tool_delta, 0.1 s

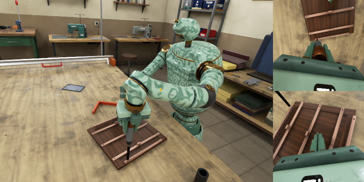R -34 558 702, -24 71 -66, -94 0 35, 2. L 8 407 485, -6 98 21, 96 0 29, 30. Base. Camera 598, 4 45 89, 100 -8 0

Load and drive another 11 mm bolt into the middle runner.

R500500500500500500499 L502498501500500500470
